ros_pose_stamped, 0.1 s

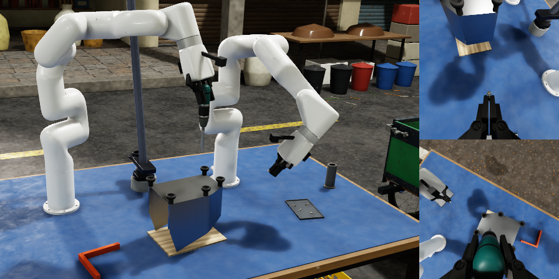R 391 62 477, 34 19 -92, 50 -87 0, 34. L 404 345 194, -21 -58 -79, -97 20 10, 2. Camera 1766 -601 882, -84 42 -34, 43 90 5
right_pose: {position: {x: 0.3909, y: 0.0616, z: 0.4770}, orientation: {x: -0.947, y: -0.254, z: -0.192, w: 0.051}}
right_gripper: {position: 0.0343}
left_pose: {position: {x: 0.4035, y: 0.3447, z: 0.1942}, orientation: {x: 0.609, y: -0.724, z: 0.163, w: 0.279}}
left_gripper: {position: 0.0019}

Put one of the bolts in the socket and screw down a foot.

right_pose: {position: {x: 0.3910, y: 0.0611, z: 0.4769}, orientation: {x: -0.947, y: -0.254, z: -0.192, w: 0.051}}
right_gripper: {position: 0.0002}
left_pose: {position: {x: 0.4021, y: 0.2891, z: 0.2098}, orientation: {x: 0.576, y: -0.711, z: 0.210, w: 0.343}}
left_gripper: {position: 0.0000}
